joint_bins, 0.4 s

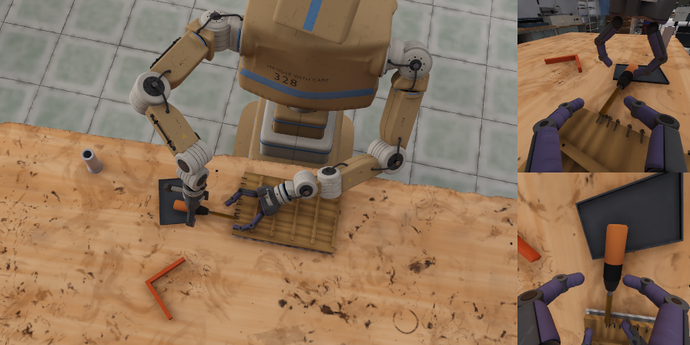R joints 110 29 -115 88 -69 7 -28, 483 -270 44, 14 -1 -99, -99 5 -14, 52, tips 0 -35 133, 0 34 133. L joints 45 3 -60 80 -23 -21 131, 476 -158 48, 42 -84 -36, -89 -45 0, 60, tips 0 39 146, 0 -38 147. Torso joints 384. Base. Camera 995 -35 1742, -37 -4 -93, -16 99 2

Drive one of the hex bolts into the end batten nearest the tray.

127 125 128 117 124 141 123 79 128 133 128 128 119 125 128 128 128 128 128 128 128 120 128 128 128 128 128 128 128 128 128 128
